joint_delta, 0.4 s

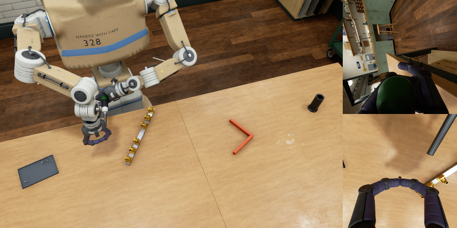R joints 106 9 -115 69 -73 21 56, 474 -172 87, -1 0 -100, -7 100 0, 0, tips 0 -7 129, 0 6 130. L joints 52 11 -80 98 -38 -2 47, 239 -151 67, -23 -88 -42, 12 41 -91, 0, tips 0 4 140, 0 19 67. Torso joints 427. Base. Camera 1150 -151 1131, -54 24 -81, 40 92 1

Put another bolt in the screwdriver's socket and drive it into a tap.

R518466512503494513724500t500506495i500488493 L509501505515493490514500t500493498i497471453 T493 B500500500
